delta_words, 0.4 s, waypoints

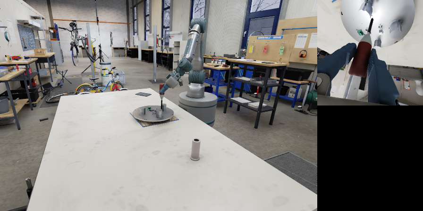R 26 335 1253, -63 77 7, -12 0 -99, 37. Base. Camera 530, 0 33 94, 100 -1 0

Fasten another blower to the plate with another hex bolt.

R right 1 down 4 away 3 tipaway 0 close 9
